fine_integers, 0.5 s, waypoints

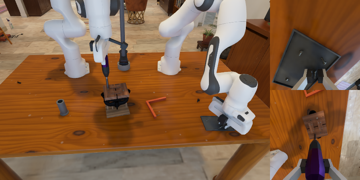R 459 -86 322, 1 0 -100, 99 -10 0, 32. L 627 504 22, 0 0 -100, 89 45 0, 11. Camera 1118 3 669, -78 6 -63, 7 100 1
45920,-8569,32192,-23325,-21044,-110,3215,62748,50410,2217,-16508,-26699,-61,1101

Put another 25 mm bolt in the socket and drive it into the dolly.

45921,-8570,31992,-23324,-21052,-121,2343,62750,50409,1617,-16725,-26557,2,1101
